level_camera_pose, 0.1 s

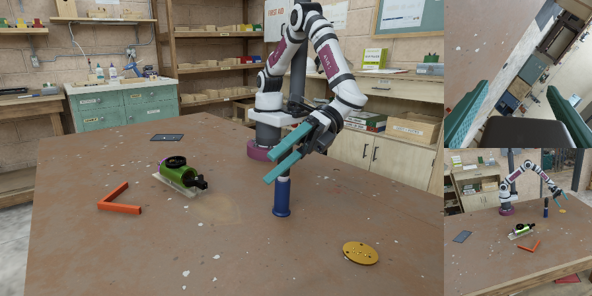R 87 210 455, -77 38 -51, -2 -81 -58, 80. Camera 408, -1 35 94, 100 3 0
R522553364423538449498419442080

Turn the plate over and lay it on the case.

R532558361430535438525431433080
